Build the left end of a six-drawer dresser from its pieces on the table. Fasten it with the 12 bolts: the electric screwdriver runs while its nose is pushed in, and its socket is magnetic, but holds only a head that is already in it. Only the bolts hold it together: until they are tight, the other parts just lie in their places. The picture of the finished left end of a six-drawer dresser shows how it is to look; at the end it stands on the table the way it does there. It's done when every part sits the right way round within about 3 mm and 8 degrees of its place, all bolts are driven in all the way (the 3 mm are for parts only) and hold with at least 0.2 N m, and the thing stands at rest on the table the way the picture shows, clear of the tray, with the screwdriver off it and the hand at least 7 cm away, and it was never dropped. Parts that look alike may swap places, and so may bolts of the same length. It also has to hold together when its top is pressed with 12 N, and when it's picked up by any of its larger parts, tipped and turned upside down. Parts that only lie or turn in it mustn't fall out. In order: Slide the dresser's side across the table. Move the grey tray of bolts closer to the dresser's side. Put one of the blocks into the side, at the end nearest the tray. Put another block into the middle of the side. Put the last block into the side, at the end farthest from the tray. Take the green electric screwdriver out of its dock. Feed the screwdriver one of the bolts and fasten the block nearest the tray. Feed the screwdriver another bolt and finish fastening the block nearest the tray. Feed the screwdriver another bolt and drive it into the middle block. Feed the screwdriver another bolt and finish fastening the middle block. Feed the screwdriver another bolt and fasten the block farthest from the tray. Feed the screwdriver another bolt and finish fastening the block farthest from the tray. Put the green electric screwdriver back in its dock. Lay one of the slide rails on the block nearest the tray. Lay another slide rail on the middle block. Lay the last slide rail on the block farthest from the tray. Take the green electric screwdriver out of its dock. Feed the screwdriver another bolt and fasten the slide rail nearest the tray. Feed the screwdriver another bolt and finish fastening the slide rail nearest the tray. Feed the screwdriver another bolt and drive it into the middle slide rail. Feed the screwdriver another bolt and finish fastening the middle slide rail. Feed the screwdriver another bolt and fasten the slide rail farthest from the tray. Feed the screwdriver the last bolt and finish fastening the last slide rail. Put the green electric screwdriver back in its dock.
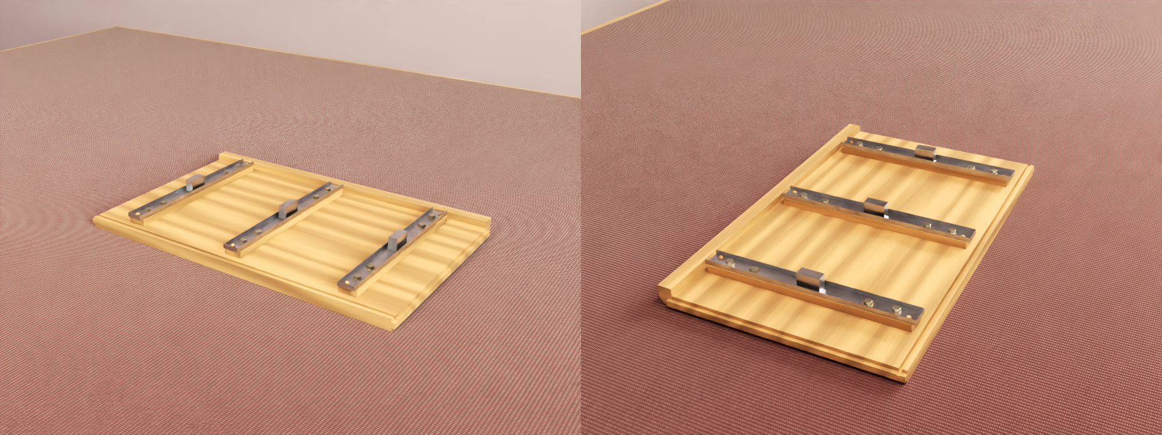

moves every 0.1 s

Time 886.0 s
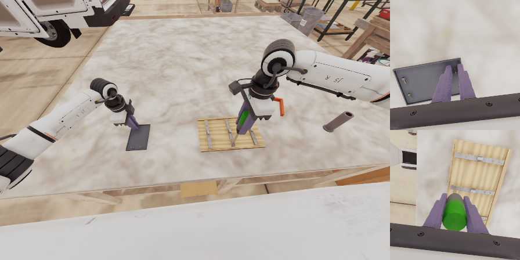C555 R545609322497600501491499600037e613546288 L424642347500599513494487599014e394572271

hold
hold
L500501501500500500497
hold
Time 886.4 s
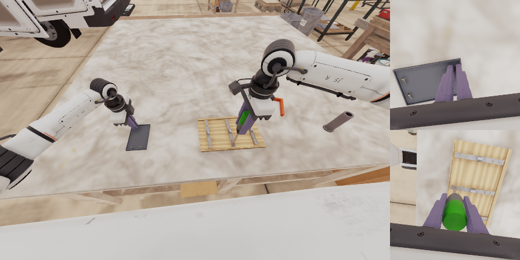C555 R545609322497600501491499600037e613546288 L423642347499599513494487599007e394573271

L500501500500500500497
hold
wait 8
L500499500
L501497499
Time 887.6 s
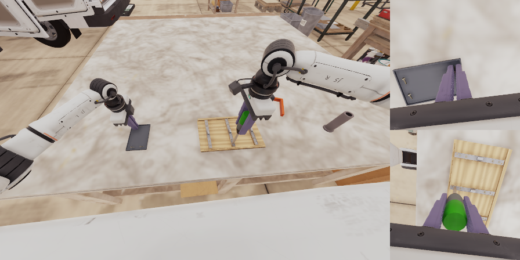C555 R545609322497600501491499600037e613546288 L423642347499599513494487599006e394572270

L502496498
L503497497
L503501497e500505498
L502503497
